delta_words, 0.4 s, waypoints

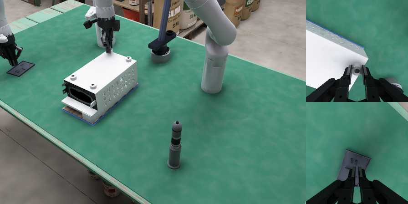R -662 766 1187, 0 100 0, -100 0 5, 7. L -189 656 1139, 1 100 0, 11 0 99, 24. Camera 826, 0 65 76, 100 -1 0

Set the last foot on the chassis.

R open 2 L down 10 tipaway 0 close 24
